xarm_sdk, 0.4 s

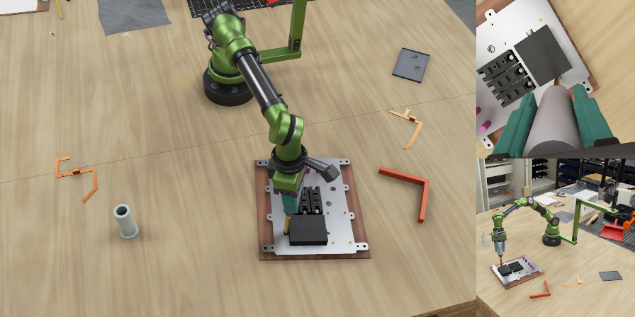R 553 14 179, 10 14 -98, 83 -56 0, 39. Camera 1047 -240 1033, -59 15 -79, 24 97 0
arm.set_servo_cartesian([553.4, 13.7, 179.2, 179.8, -10.1, 56.2])
arm.set_gripper_position(349)

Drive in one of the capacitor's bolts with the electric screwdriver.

arm.set_servo_cartesian([553.5, 13.1, 173.6, 179.7, -10.1, 56.2])
arm.set_gripper_position(272)
